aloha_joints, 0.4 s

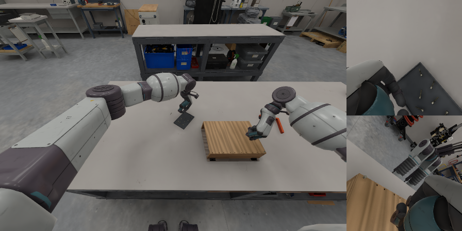R joints 41 62 -25 97 106 -105 -140, 517 -412 132, 16 38 -91, -91 41 1, 0, tips 47 77 128, 30 53 81, 7 50 80. L joints 91 9 -91 63 69 -78 13, 753 -60 54, -36 45 -82, -63 53 57, 0, tips 24 -44 133, 27 -73 136, 9 -54 93. Torso joints 503. Base. Head 0 50. Camera 177 0 707, 64 0 -77, 0 -100 0
[1.592, 0.160, -1.580, 1.103, 1.208, -1.359, 0.225, 0.00, 0.024, -0.044, 0.133, 0.027, -0.073, 0.136, 0.009, -0.054, 0.093, 0.715, 1.091, -0.440, 1.697, 1.856, -1.832, -2.441, 0.00, 0.047, 0.077, 0.128, 0.030, 0.053, 0.081, 0.007, 0.050, 0.080, 0.503, 0.000, 0.000, 0.000, -0.001, 0.874]

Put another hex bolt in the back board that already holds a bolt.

[1.599, 0.172, -1.617, 1.207, 1.066, -1.380, 0.634, 0.00, 0.024, -0.044, 0.133, 0.027, -0.073, 0.135, 0.009, -0.054, 0.093, 0.714, 1.090, -0.441, 1.695, 1.855, -1.832, -2.443, 0.00, 0.047, 0.080, 0.126, 0.030, 0.052, 0.081, 0.007, 0.050, 0.081, 0.504, 0.000, 0.000, 0.000, -0.001, 0.874]
